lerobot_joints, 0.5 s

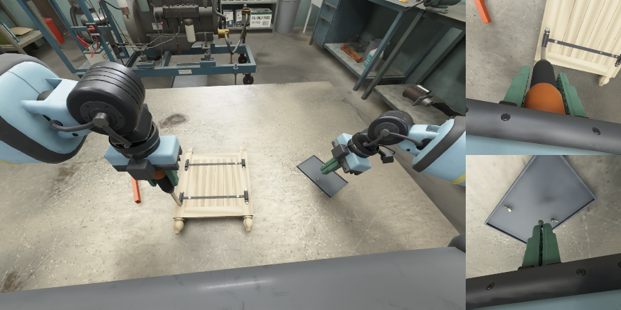R joints 90 70 -72 107 -91 70 129, 474 -341 807, 7 28 -96, -99 10 -5, 2. L joints 120 38 -84 124 -85 95 82, 400 133 941, 0 0 -100, -5 -100 -1, 37. Torso joints 378. Base. Head -5 52. Camera 199 -7 1274, 61 -5 -79, -9 -100 0
{"right_j1.pos": 89.8, "right_j2.pos": 70.1, "right_j3.pos": -72.5, "right_j4.pos": 106.9, "right_j5.pos": -90.7, "right_j6.pos": 70.1, "right_j7.pos": 128.7, "right_grip.pos": 1, "left_j1.pos": 120.4, "left_j2.pos": 38.3, "left_j3.pos": -83.8, "left_j4.pos": 123.8, "left_j5.pos": -85.2, "left_j6.pos": 95.2, "left_j7.pos": 82.4, "left_grip.pos": 34, "t1.pos": 378.5, "forward.pos": 0.0, "left.pos": 0.0, "turn_left.pos": 0.0, "pan.pos": -5.0, "tilt.pos": 51.9}

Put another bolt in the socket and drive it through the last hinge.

{"right_j1.pos": 86.8, "right_j2.pos": 68.0, "right_j3.pos": -70.5, "right_j4.pos": 112.9, "right_j5.pos": -88.6, "right_j6.pos": 64.3, "right_j7.pos": 100.1, "right_grip.pos": 0, "left_j1.pos": 119.0, "left_j2.pos": 38.3, "left_j3.pos": -84.8, "left_j4.pos": 123.7, "left_j5.pos": -87.1, "left_j6.pos": 94.3, "left_j7.pos": 82.1, "left_grip.pos": 0, "t1.pos": 378.0, "forward.pos": 0.0, "left.pos": 0.2, "turn_left.pos": 0.0, "pan.pos": -5.0, "tilt.pos": 51.9}
